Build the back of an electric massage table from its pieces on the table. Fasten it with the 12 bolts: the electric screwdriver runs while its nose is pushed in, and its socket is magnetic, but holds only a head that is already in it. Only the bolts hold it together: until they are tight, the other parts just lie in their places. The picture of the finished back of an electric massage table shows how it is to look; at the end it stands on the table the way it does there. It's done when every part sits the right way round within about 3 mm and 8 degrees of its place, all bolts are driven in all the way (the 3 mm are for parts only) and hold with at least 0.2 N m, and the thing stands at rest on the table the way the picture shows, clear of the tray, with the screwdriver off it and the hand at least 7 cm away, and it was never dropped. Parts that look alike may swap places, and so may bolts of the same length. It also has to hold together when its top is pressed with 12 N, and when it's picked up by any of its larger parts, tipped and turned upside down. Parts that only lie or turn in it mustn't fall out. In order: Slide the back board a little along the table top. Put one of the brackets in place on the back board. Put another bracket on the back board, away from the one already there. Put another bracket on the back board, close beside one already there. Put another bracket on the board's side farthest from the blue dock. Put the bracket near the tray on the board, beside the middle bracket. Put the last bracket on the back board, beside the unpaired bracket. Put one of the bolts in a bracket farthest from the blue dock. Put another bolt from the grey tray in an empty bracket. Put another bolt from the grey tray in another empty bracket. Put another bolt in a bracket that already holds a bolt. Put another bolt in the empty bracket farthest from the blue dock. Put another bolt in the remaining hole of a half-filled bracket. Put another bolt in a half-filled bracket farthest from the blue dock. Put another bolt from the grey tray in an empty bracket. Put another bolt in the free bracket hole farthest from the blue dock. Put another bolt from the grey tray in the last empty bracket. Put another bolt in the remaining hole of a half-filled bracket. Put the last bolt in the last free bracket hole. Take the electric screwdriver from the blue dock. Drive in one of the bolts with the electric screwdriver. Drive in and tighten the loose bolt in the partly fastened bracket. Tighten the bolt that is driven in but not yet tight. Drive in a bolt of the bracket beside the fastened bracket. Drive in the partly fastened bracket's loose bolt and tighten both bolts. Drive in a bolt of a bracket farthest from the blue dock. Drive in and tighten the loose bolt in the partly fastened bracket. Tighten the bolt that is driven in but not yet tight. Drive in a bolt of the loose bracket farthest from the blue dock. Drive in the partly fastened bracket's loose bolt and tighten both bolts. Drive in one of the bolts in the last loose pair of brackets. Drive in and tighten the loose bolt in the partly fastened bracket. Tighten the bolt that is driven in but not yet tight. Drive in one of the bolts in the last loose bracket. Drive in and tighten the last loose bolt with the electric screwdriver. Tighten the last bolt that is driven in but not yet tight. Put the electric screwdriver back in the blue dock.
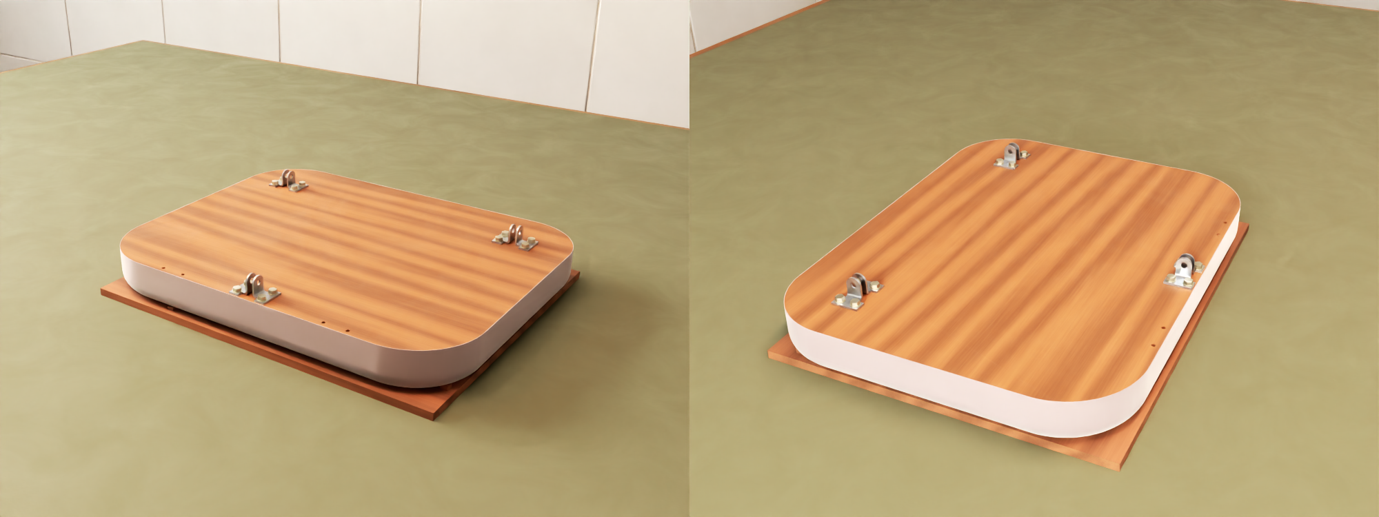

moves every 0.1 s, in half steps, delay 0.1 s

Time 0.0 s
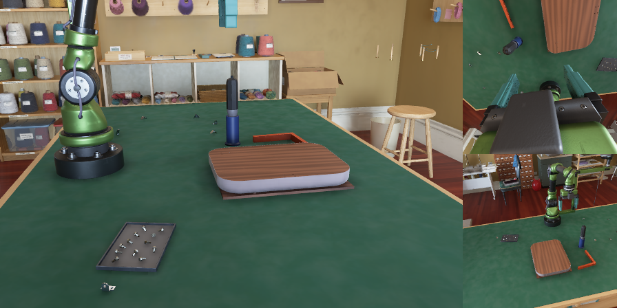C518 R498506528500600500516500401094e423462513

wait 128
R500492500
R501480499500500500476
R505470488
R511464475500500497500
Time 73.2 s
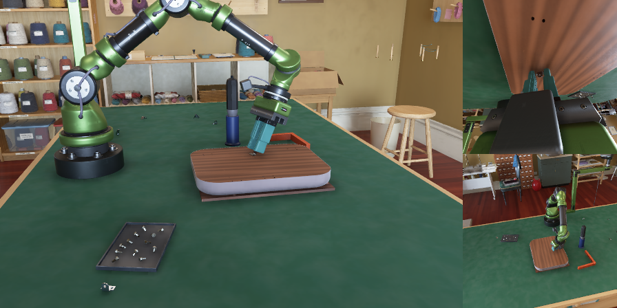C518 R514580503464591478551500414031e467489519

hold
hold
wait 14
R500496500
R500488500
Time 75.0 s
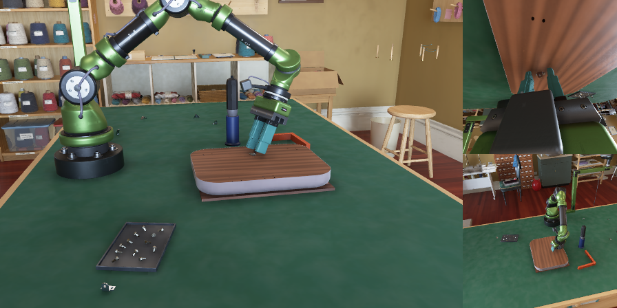C518 R514579503464591478551500414030e467489519

R499480499503500497503
R499474499505500491500
R496476499512500481500
R494486497518500471500
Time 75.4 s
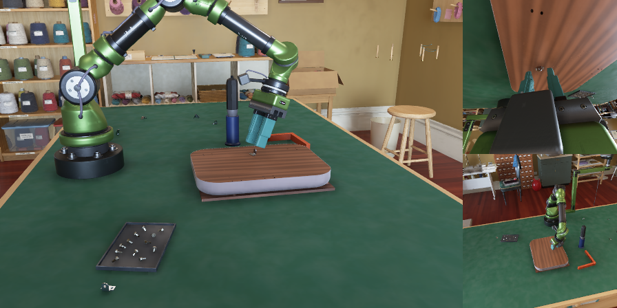C518 R514575503470594482551500414030e462484518

R493496496521500465503
R494500497519500466495
R497504497517500472500
R498510496513500479500
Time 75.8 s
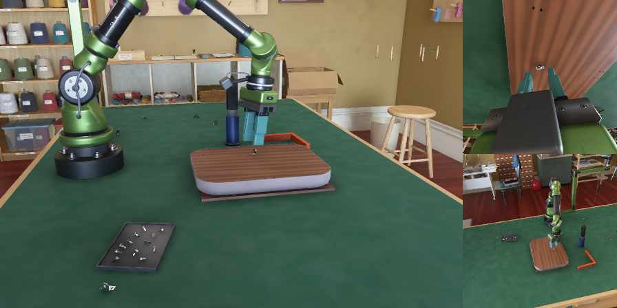C518 R512575502494600496551500414031e452474512

R499510499509500487500
hold
hold
hold
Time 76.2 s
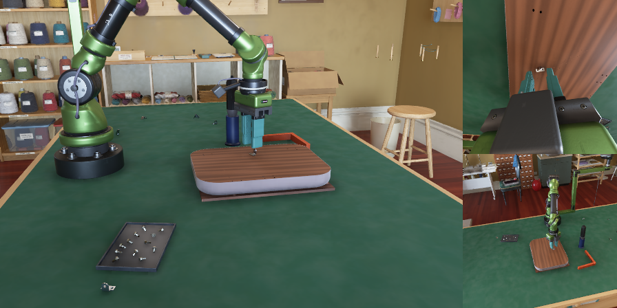C518 R512576502499600500551500414028e450473510

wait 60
R500504500
R500510500
R500512500
R501512501
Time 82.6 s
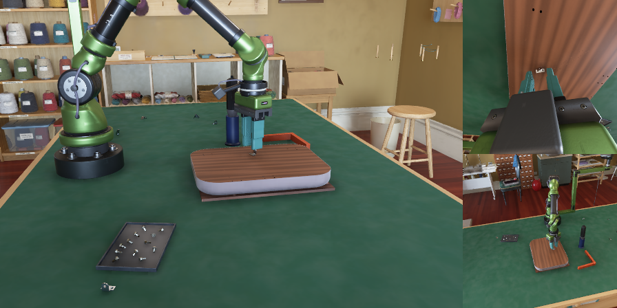C518 R512578502499600500551501414028e451474510

R501512501
R500512500499498499500
R499512499
R500510497
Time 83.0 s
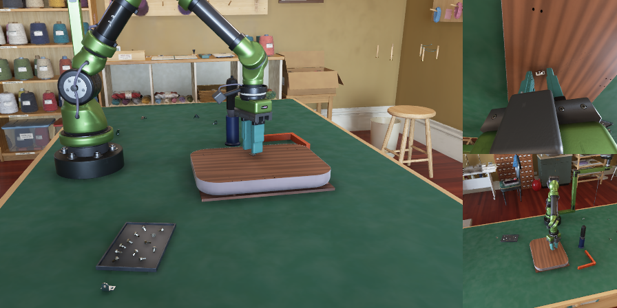C518 R512580502500600500552500415028e452474510

R500508497
R500506500
R500506500
R501504501
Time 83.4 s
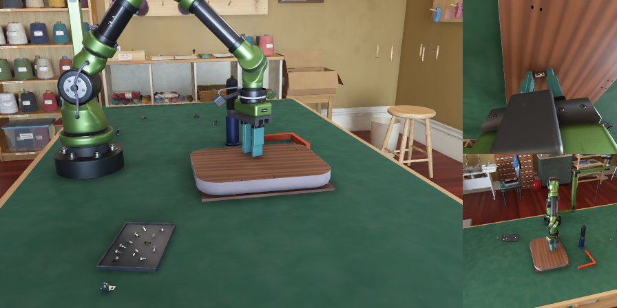C518 R512582502500600500552500414028e453475510

R501504501
R500502503
R499502501
R499504501
hold
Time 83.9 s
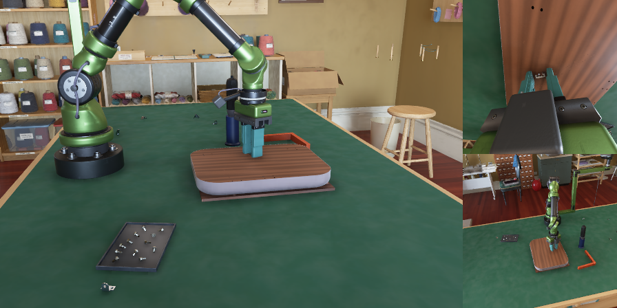C518 R512582502500600500552500414028e453475510

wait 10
R499502501500500500494
hold
R499502501500500500494
hold
R501502499500500500494
R501502499500500500494
R501502499500500500494
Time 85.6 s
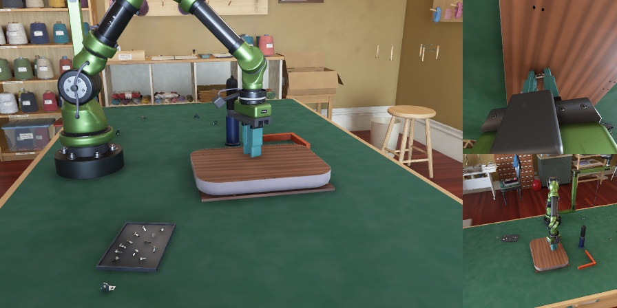C518 R512582503500600500552500414019e453475510

hold
R500502500500500500494
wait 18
R500500500500500500508
R500490500
R501478499
R506464500500502500500
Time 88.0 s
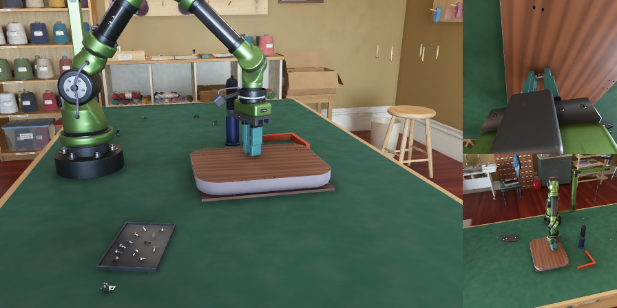C518 R512580503500600500552500414019e452474510

R513454504500508500500
R532448513500516500500
R551450521500524500500
R567464528500528500500e534526525
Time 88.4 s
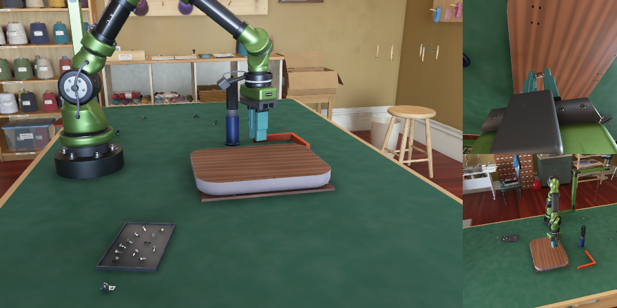C518 R519570505500600500542500409019e451474512

R572480530500528500500
R568498529500526500500
R556510524500524500500
R539518516501520499500
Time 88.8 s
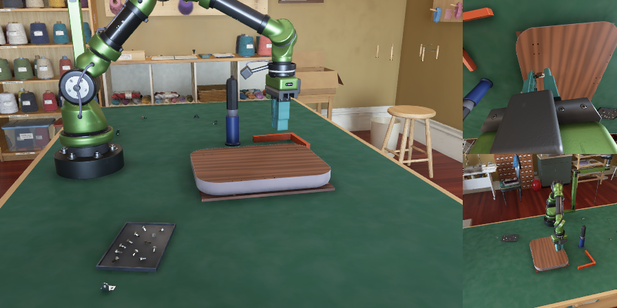C518 R533568511499600500524500403019e461482517

R525524511501514499500
R512524505
R504520501499502499500
R501512501
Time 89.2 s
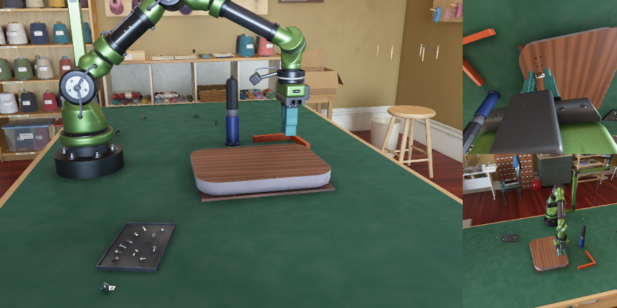C518 R536573512500600500517500401019e464486517

hold
hold
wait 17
R499506499
R499518499
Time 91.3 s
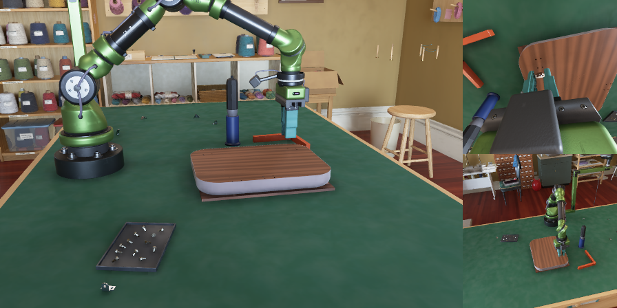C518 R536573512500600500517500401019e465486518

R500526500
R501526499
R501522499
R501518499
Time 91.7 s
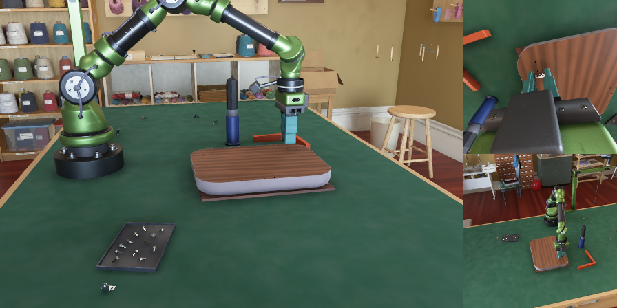C518 R536578512500600500517500401019e466488518

R500514500
R499512501
R499508501
R501506501
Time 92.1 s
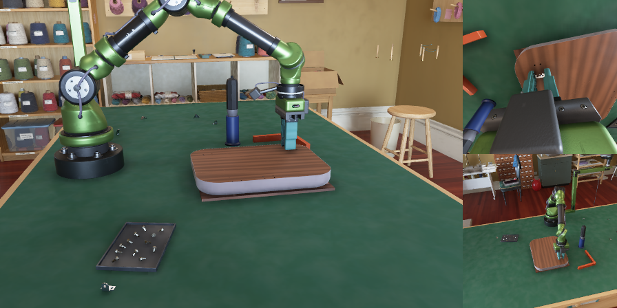C518 R536581512500600500517500401019e467489518

R501504501
R500502500
hold
hold
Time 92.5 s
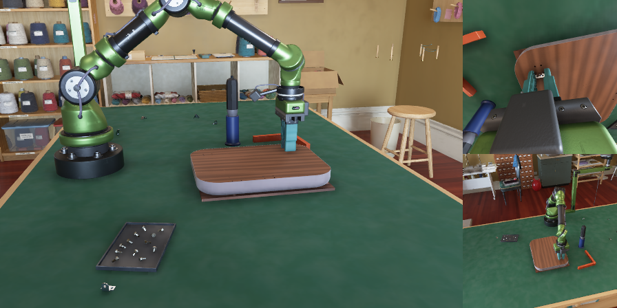C518 R536582512500600500517500401019e467489518

R500500500
hold
R500500500500500500515
R500500500500500500506
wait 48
R500498500
R500492500
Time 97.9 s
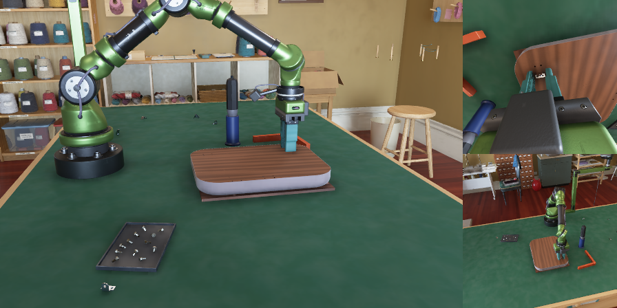C518 R536582512500600500517500401025e467489518

R500482503500500500503
R501470511
R501462525500496500500
R498460547500492500500
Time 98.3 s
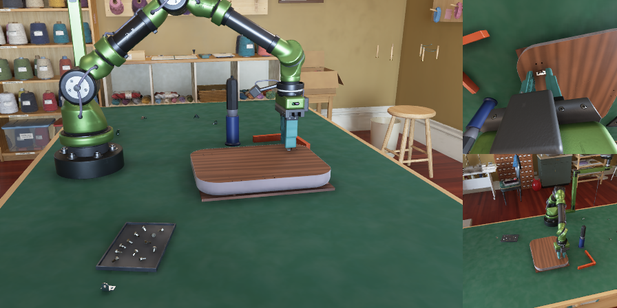C518 R536577514500600500517500402025e465487519

R492460568500486500500
R487464586500484500500
R484470593500482500500
R478478596501482501500
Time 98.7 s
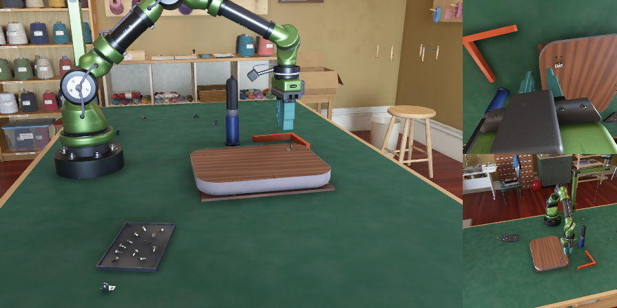C518 R534569529500600500527500404028e461484525

R474482595501484501500
R472486593500484500500
R472490591500484500500
R468492589500484500500
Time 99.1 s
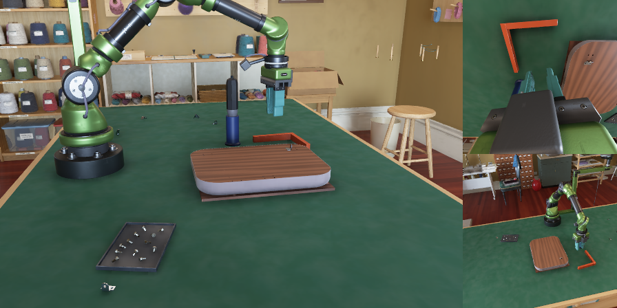C518 R529566549500600500539500408028e458483532

R462494593500484500500
R461498591500484500500
R464500591500484500500
R464500594501482501500
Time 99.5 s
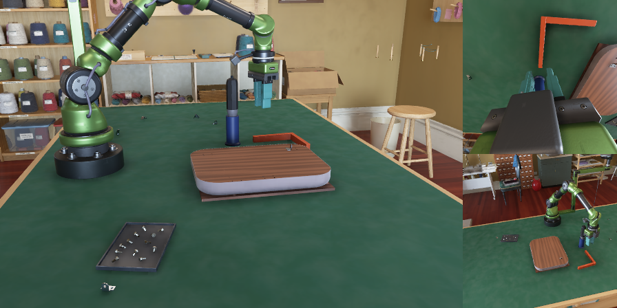C518 R521565569500600499550499413028e454483539

R462498595501482501500
R461500594500484500500
R458504594500484500500
R454510587500484500500
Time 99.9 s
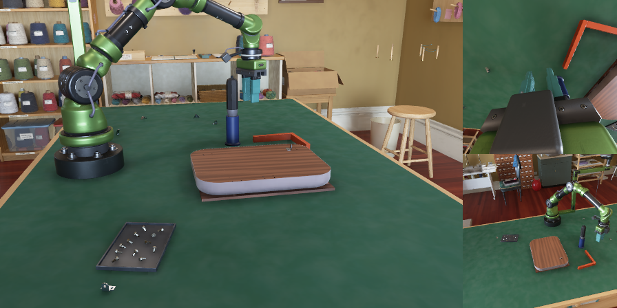C518 R513564589500600500560500420028e452487547

R449514583500482500500
R448518582500482500500
R449522581501482499500
R450524573501482499500
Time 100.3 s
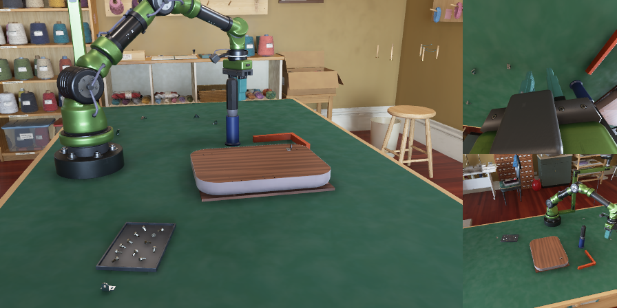C518 R502568607500600499570500429028e449491555

R451522566501484501500
R456522555501486501500
R464524543500486500500
R473526530500488500500
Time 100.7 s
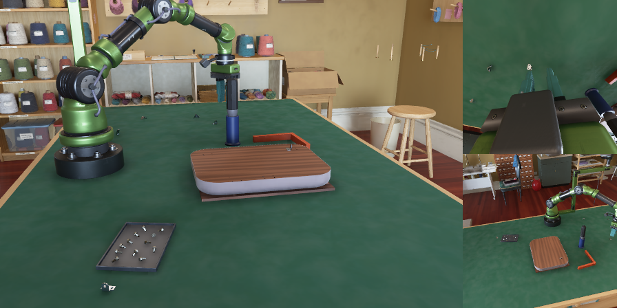C518 R493573621500600500578500438028e447496562

R478526518500492500500
R486522509
R492518503500498500500
R497510500
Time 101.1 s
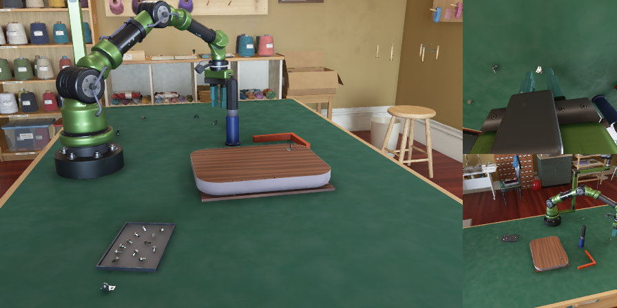C518 R489578624500600500581500442028e446498564

hold
R501500501
hold
R500500500
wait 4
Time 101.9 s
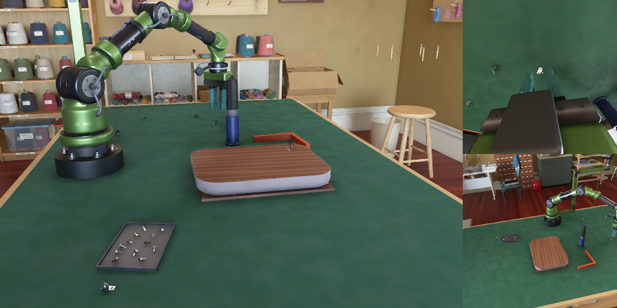C518 R488579624500600500581500442028e446498564

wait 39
R500494500
R500486500
R500478500500508500500
R499478499500522500500
R499484499500538500500
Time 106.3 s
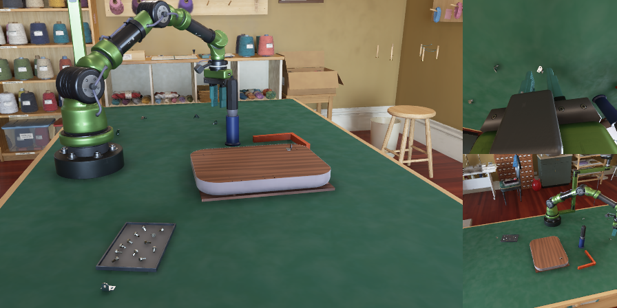C518 R488575624500600500579500438028e445496563

R497490497500556500500
R497496497500568500500
R497500497500572500500
R498502496500572500500
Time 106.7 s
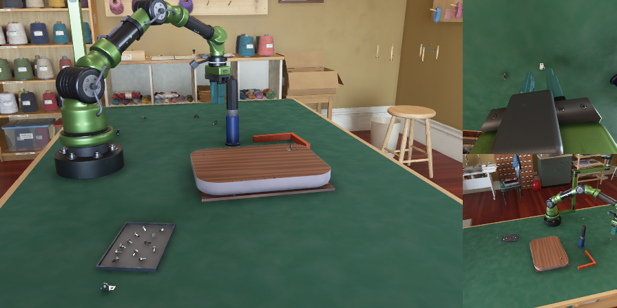C518 R488574624500600500546500411028e443495564

R497504494500572500500
R496506496500572500500
R496508496501574499500
R496512496500574500500
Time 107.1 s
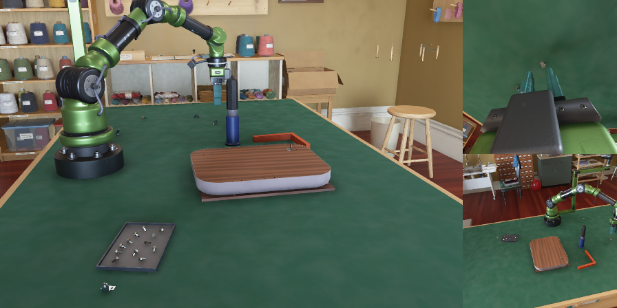C518 R487575623500600500494500400028e440494565

R497516494500574500500
R496518496500572500500
R494518497500570500500e493502505
R494520497500566500500e501500499
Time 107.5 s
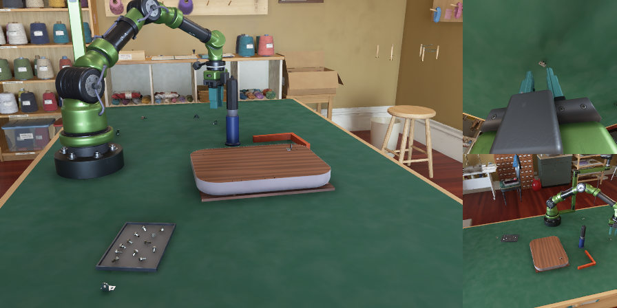C518 R486578622500600500443500418028e438495567

R496520496500560500500
R496518496500552500500
R497518497500544500500e501502501
R499520499500536500500
